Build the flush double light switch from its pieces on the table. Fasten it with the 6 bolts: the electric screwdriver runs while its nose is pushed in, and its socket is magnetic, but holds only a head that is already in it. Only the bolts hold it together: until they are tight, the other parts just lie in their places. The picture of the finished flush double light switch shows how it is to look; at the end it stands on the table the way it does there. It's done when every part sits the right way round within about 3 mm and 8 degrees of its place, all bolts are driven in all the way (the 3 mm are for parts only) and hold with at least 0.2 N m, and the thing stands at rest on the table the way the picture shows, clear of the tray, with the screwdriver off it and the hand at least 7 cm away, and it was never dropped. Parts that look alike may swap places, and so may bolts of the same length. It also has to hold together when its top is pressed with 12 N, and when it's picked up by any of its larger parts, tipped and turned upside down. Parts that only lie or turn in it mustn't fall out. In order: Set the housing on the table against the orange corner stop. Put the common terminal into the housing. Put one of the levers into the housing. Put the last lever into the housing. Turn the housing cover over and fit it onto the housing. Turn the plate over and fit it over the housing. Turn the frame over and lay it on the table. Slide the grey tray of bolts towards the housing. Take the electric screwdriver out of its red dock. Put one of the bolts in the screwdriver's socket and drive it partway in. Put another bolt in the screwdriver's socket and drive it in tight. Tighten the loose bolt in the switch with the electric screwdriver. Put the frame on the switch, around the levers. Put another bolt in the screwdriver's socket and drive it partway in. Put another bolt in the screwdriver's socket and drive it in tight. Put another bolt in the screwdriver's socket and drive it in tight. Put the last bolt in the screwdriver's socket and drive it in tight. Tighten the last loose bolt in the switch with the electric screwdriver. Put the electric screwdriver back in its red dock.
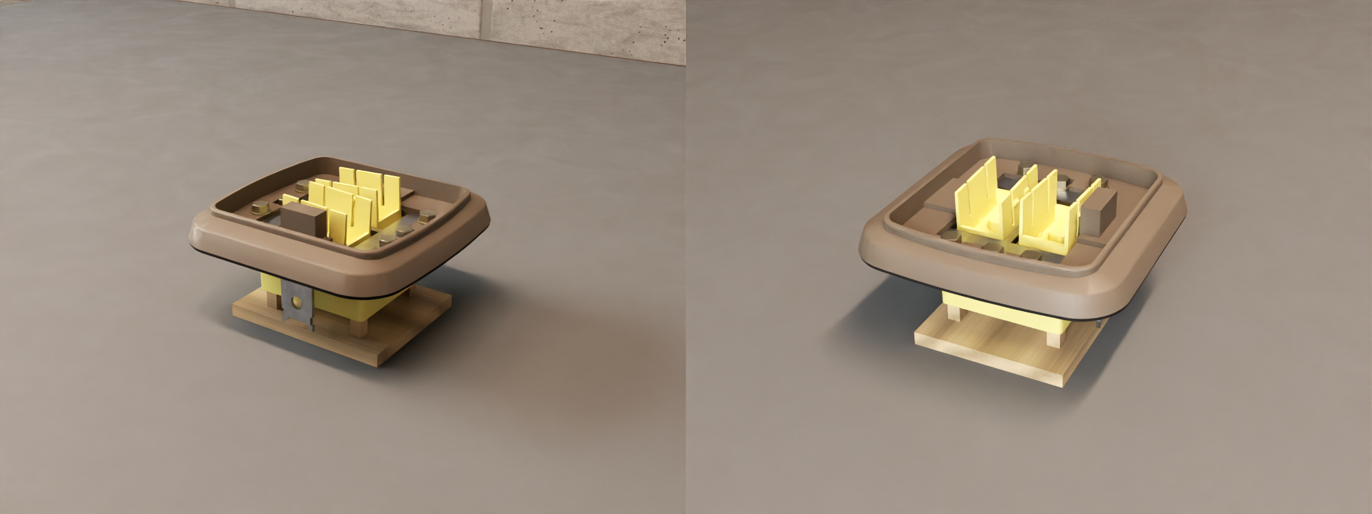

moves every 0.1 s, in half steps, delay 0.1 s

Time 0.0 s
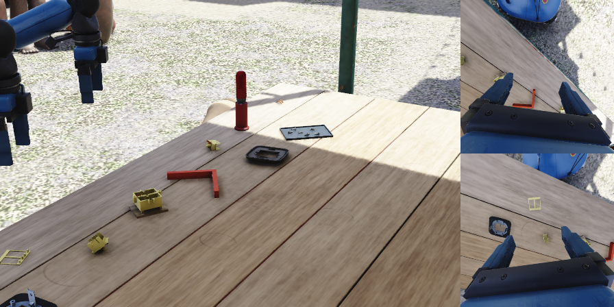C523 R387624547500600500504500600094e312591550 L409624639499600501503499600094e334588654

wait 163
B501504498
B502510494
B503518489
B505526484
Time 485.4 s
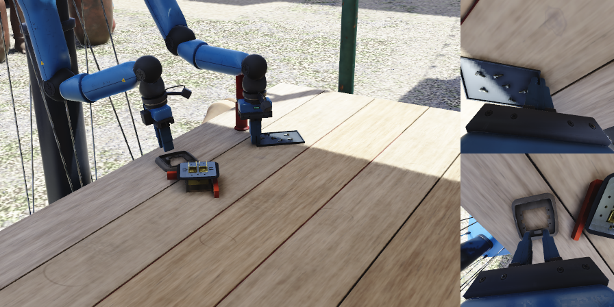C523 R451671665515599507545500411024e373633696 L511683698500600500401500485003e454618756

L433494469
L438494471
L440496472
L444496474
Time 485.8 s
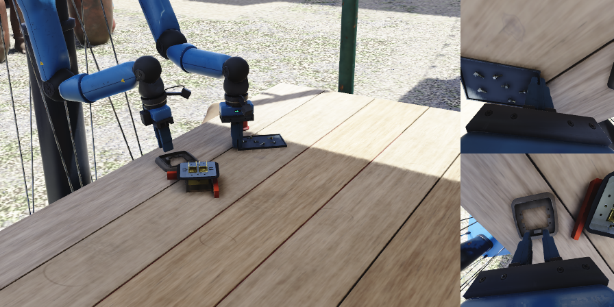C523 R451671664515599507545500411024e373633696 L499682692500600501401500485003e449620756

L446496475
L449496476
L458496481
L469496486
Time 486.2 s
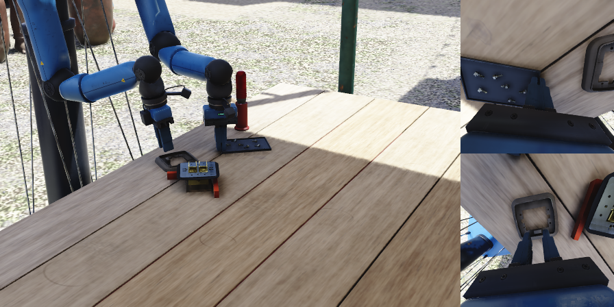C523 R451671664515599507545500411024e373633696 L487682687500600501401500485003e444621755

L482496492
L489496495
hold
hold
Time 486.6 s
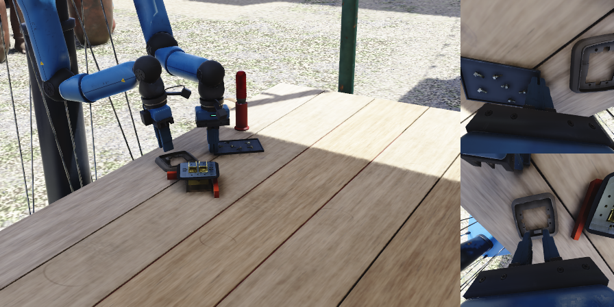C523 R451671665515599507545500411024e373633696 L482682685499600501401500485003e442622754

hold
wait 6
L498502499500500500514
L498502499500500500506
hold
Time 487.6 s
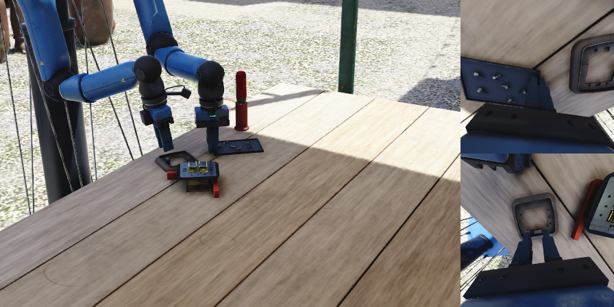C523 R451671665515599507545500411024e373633696 L482683685500600501401500485003e442622754

hold
hold
hold
L501496503
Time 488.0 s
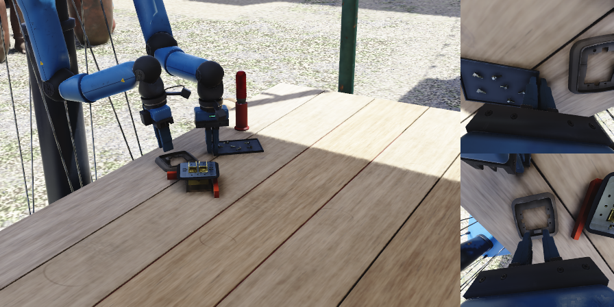C523 R451671664515599507545500411024e373633696 L482683684499600501401500485008e442622754

L501490503
L502480501
L500466500
L499458502
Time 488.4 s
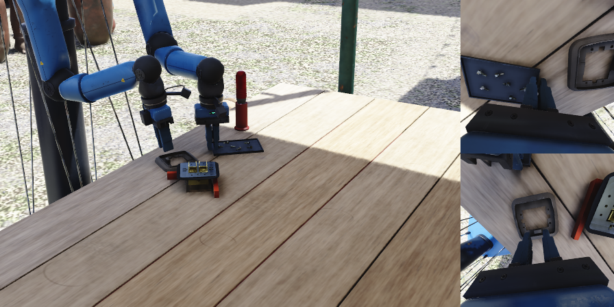C523 R451671665515599507545500411024e373633696 L482678685499600501401500485008e442622754

L499460502
L500470500
L500484500
L500494500
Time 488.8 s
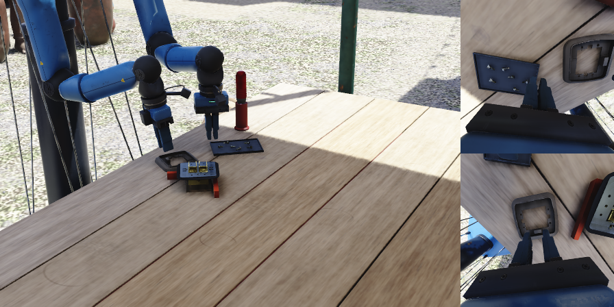C523 R451671665515599507545500411024e373633696 L482672685499600501401500485008e442622754

hold
L500498500
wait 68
B500502500
B500509500
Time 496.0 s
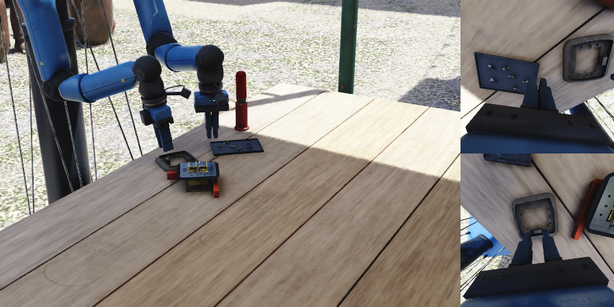C523 R451671665515599507545500411024e374633696 L482671685499600501401500485008e443621754

B501517500
B501516500
hold
hold
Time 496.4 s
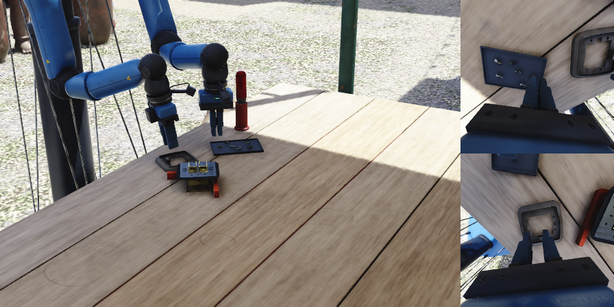C523 R455670670515599507545499411024e377633701 L486671691499600500401499485008e446621758

hold
hold
hold
hold
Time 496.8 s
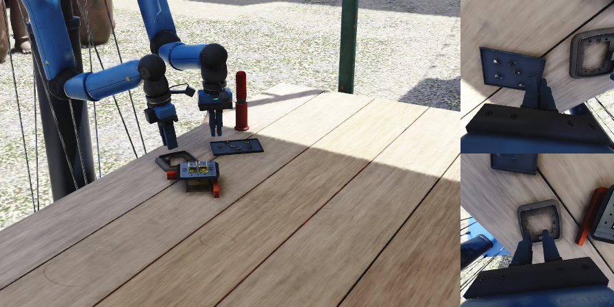C523 R453671668515599507545500411024e377633701 L485671688500600501401500485008e446621758

hold
hold
hold
hold
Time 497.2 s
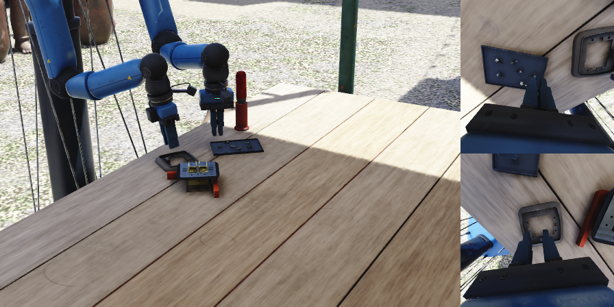C523 R454671669515599507545499411024e377633701 L486671690499600501401499485008e446621758

hold
hold
hold
hold
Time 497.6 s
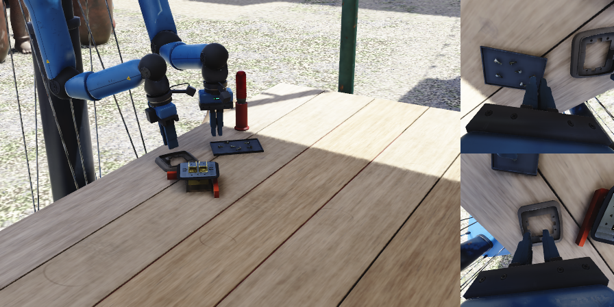C523 R454671669515599507545499411024e377633701 L486671689499600501401499485008e446621758

hold
hold
hold
hold
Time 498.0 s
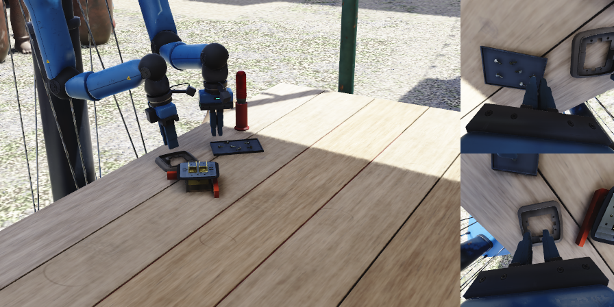C523 R454671669515599507545500411024e377633701 L485671689499600501401500485008e446621758

hold
hold
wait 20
R500500500500500500528
R503498503498496499500 L507498503
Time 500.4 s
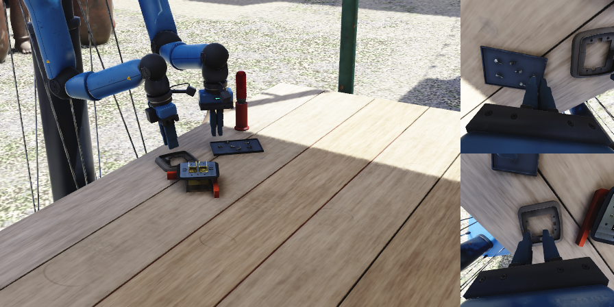C523 R454671669515599507545500411024e377633701 L486671689499600501401499485008e446621758

R505494509496490498500 L517498510
R512488517493478497500 L536500521
R520482524488466497500 L556502532
R526478534485456495500 L575502543
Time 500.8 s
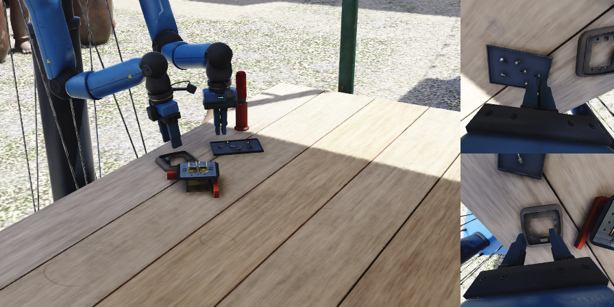C523 R455669671516599505553496415052e377633701 L490671692499600501401499485008e447621759

R530474540483448494500 L585500550
R530472540481446493500 L585500555
R530472540481446493500 L581502559
R530472540481446493500 L581500564
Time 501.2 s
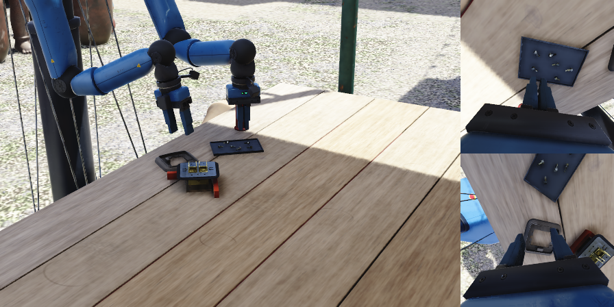C523 R462663680520598498583482447052e379633703 L510672704499600500401499485008e457620763

R530472540481446493500 L581496568
R531472543483446494500 L578496574
R533474544483446494500 L573502580
R531474543482446492500 L564502585
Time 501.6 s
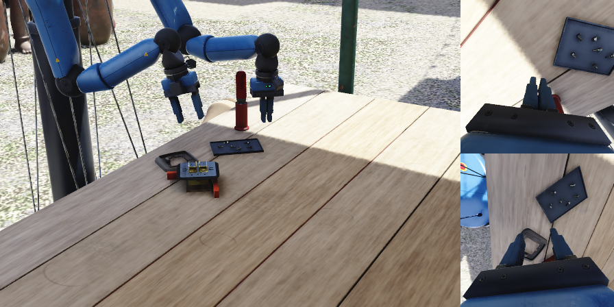C523 R468658688525597494595474483052e381632704 L525671718499600500401499485008e463619767

R528472544482444492500 L555498587
R530472545483444494500 L532496592
R533472544481446493500 L509496595
R533472544481446493500 L486498588
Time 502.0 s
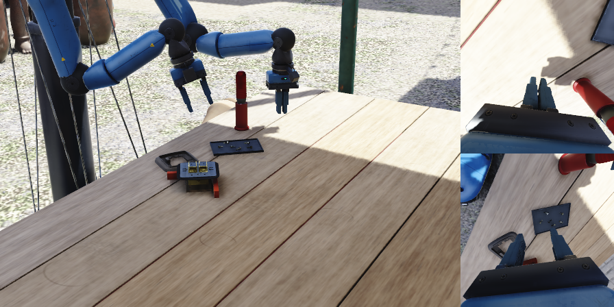C523 R475652698533594493591470528052e384632706 L537671737499600500401499485008e467619775

R532470546481446493500 L468500573
R533470544481446493500 L464500554
R531472543483446494500 L469500534
R531472543484444492500 L481500518
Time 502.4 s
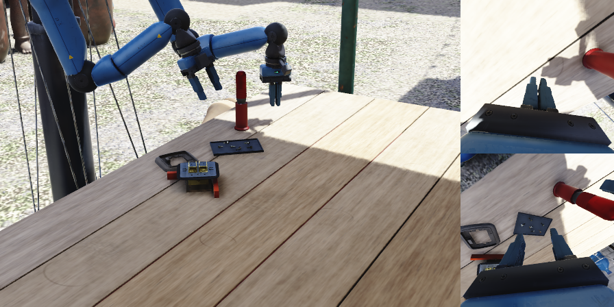C523 R483645708540591494570474567052e389630708 L532671754499600500401499485008e458625784

R532472541482444492500 L493500506
R531470543481446493500
R530470545481446493500
R530472545481446493500
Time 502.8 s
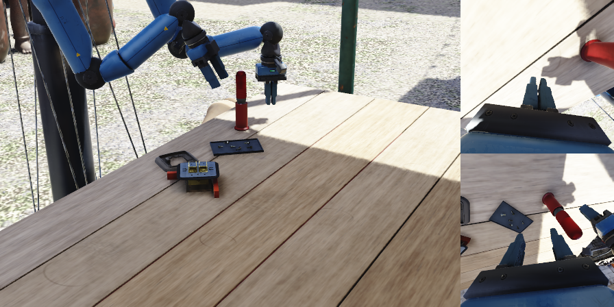C523 R490638719546589501529484594052e396628711 L529671756499600500401499485008e456627785

R527472546483446494500
R524474540485452495500
R521480532487460494500
R515486525491472496500
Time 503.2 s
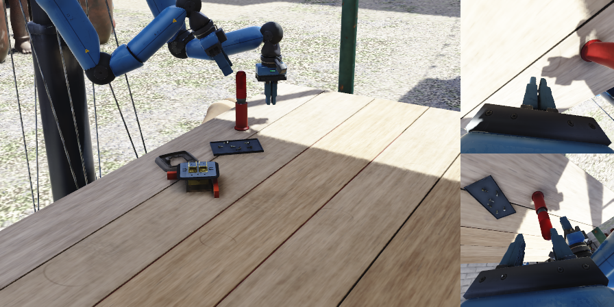C523 R496633727548587507494495600052e402626713 L529671756499600500401499485008e456627785

R508492512495486497500
R502496505498494499500
hold
hold
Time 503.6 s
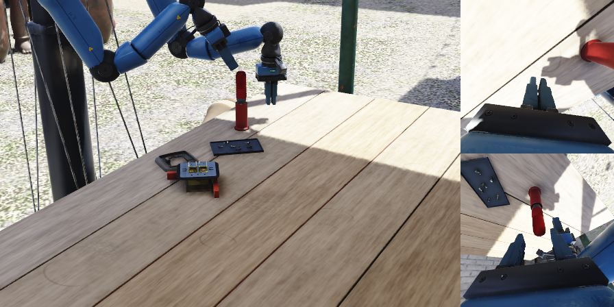C523 R498631731549587510480500598052e404625714 L529671756499600500401499485008e456627785

hold
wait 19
R500502500
R504508502
R507518503
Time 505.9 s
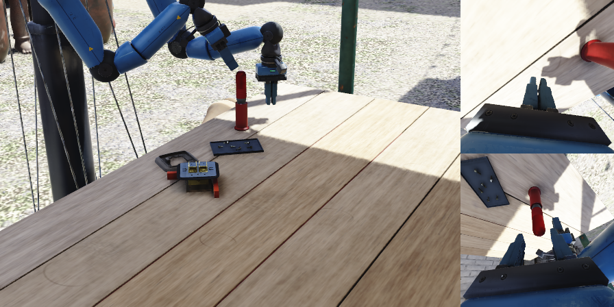C523 R498631731549587510480500598052e404625714 L529671756499600500401499485008e456627785

R513530506
R518542508
R523548508
R525548507
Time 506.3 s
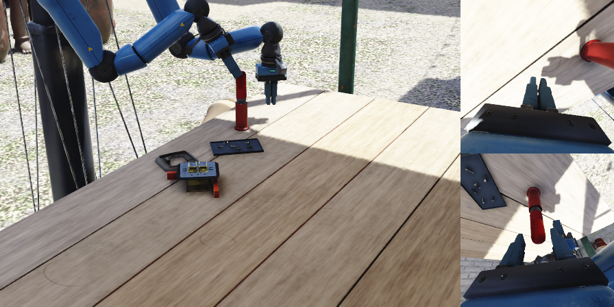C523 R502641732549587510480500598052e403625714 L529671756499600500401499485008e456627785

R527546508
R525542507
R522536506
R516530503
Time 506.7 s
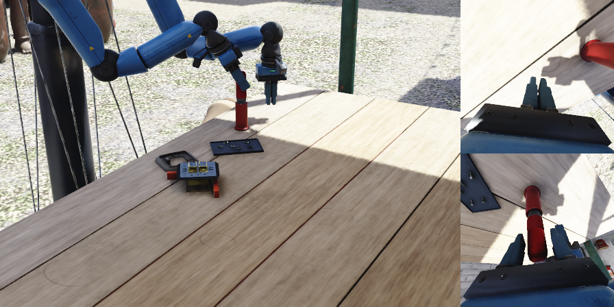C523 R507650734549587510480500598052e404624714 L529671756499600500401499485008e456627785

R510522502
R506514501
hold
R500502500
